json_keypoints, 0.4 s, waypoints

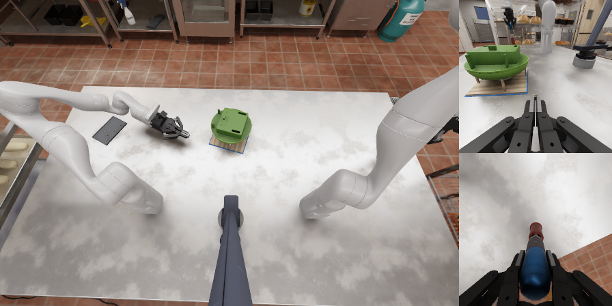R 291 -699 200, 0 1 -100, 87 -50 0, 34. L 360 224 66, -34 -91 -25, -94 35 1, 2. Camera -98 2 805, 44 1 -90, 3 -100 0
{"right": {"points": [291.3, -699.3, 320.3, 268.1, -685.2, 200.4, 314.6, -712.1, 200.2]}, "left": {"points": [399.9, 332.8, 96.5, 349.5, 227.6, 66.5, 369.7, 220.1, 66.3]}}

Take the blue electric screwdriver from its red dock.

{"right": {"points": [292.2, -700.6, 393.0, 283.7, -695.8, 273.0, 301.0, -705.7, 273.1]}, "left": {"points": [399.6, 332.7, 97.0, 350.2, 227.3, 66.5, 369.0, 220.4, 66.3]}}
